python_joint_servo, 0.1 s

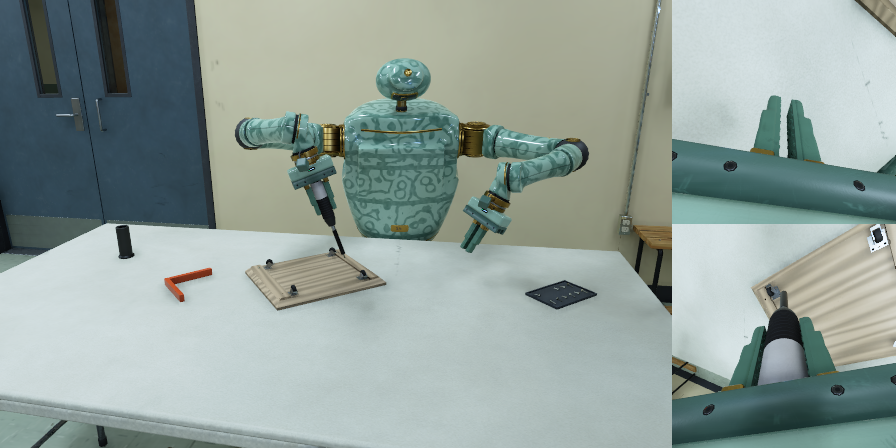R joints 119 45 -93 86 -98 103 -5, 578 -203 223, -1 33 -94, 26 -91 -32, 31. L joints 101 53 -92 106 -97 76 -19, 521 167 100, 2 -46 -89, -72 -62 31, 9. Torso joints 203. Base. Camera 1825 -62 578, -95 -9 -30, -9 100 -2
right.servo_j([2.075, 0.778, -1.629, 1.501, -1.711, 1.791, -0.088])
right.gripper.move(0.031)
left.servo_j([1.761, 0.930, -1.597, 1.852, -1.701, 1.320, -0.326])
left.gripper.move(0.009)
torso.move(0.203)
base.move(0.000, 0.000, 0.000)

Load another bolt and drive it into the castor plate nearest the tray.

right.servo_j([2.143, 0.686, -1.760, 1.283, -1.813, 1.910, -0.289])
right.gripper.move(0.000)
left.servo_j([1.806, 0.973, -1.646, 1.789, -1.777, 1.444, -0.119])
left.gripper.move(0.010)
